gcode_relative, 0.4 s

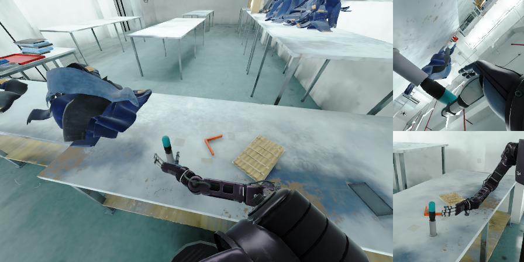R 505 -143 163, 94 -34 1, 34 94 0, 81, tips 13 -11 103, 18 88 105, 3 90 105, -10 90 102, -24 88 86. Base. Head -34 44. Camera 118 -48 694, 59 -40 -70, -56 -83 0

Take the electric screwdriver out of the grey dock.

G91 G1 X42.8 Y-18.2 Z-3.3
